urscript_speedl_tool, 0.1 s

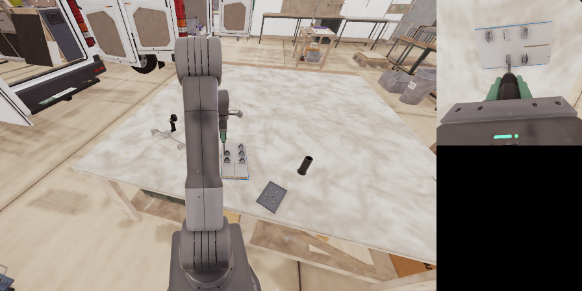R 27 574 684, 7 100 1, -4 1 -100, 33. Base. Camera 735, 0 68 73, 100 0 0

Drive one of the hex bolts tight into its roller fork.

speedl(in_tool([0.008, -0.008, 0.001, -0.07, -0.04, 0.00]), a=5)
rq_move(202)
set_base([0.000, 0.000, 0.00])
